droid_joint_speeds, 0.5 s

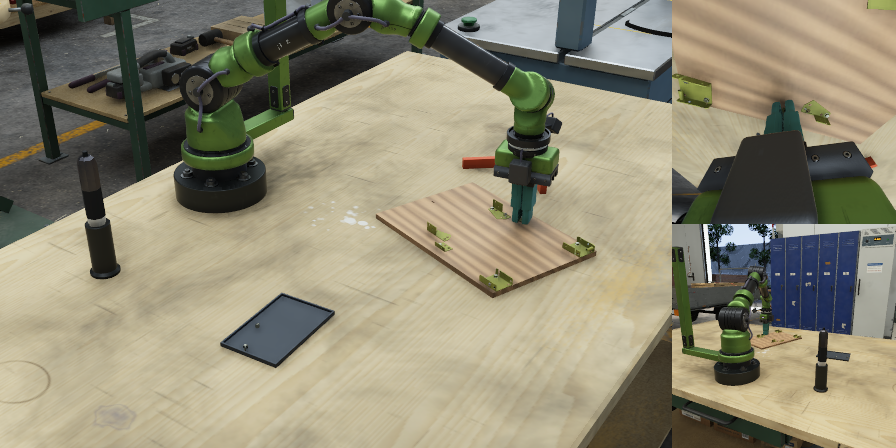R joints -14 54 9 65 -26 70 84, 520 189 788, 0 4 -100, -99 -16 0, 6. Camera 1064 -1059 1503, -53 70 -48, 80 59 -2

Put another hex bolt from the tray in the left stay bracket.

[0.00, 0.01, 0.00, 0.00, 0.00, -0.02, 0.00, 1.00]
